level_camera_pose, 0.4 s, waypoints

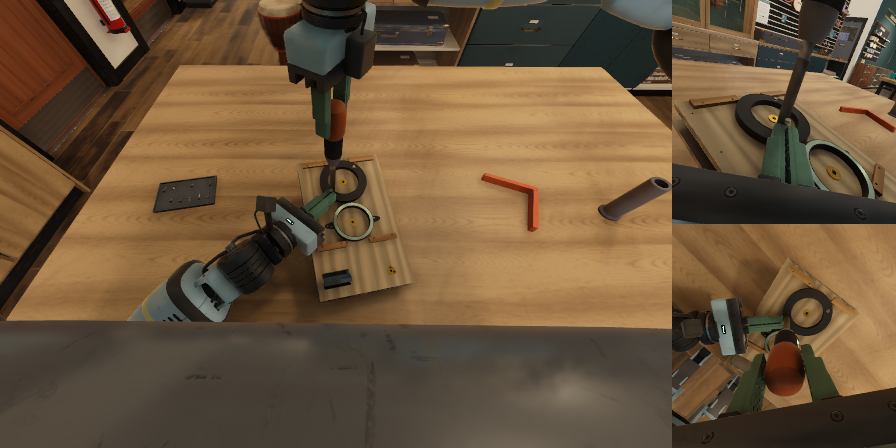R -6 218 309, -3 100 3, 51 -1 86, 37. L -16 396 301, 64 9 76, 76 0 -65, 2. Base. Camera 494, 0 86 51, 100 0 0
R498555327497600503551499586037 L496599325564509576576500435002 B500500500

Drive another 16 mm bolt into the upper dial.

R498556330496600501551501586000 L496601329564509576576500435000
